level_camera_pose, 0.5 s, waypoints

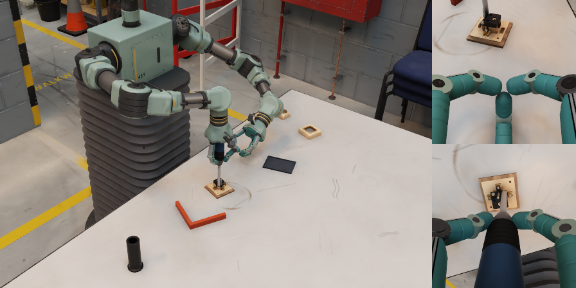R 27 1055 1472, 2 100 2, -100 2 6, 24, tips 0 -21 145, 17 9 144, -17 9 145. L 108 1146 1631, -54 47 -70, -83 -44 35, 7, tips 0 12 133, 10 -6 133, -10 -6 132. Base. Camera 1204, 1 56 83, 100 -2 0
R507764618502600502400502506024t500500500i500500500m500500500 L527787658446547430417456535007t500500500i500500500m500500500 B500500500

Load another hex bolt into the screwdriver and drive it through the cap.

R507764618502600502400502506009t499520490i479489487m522484484
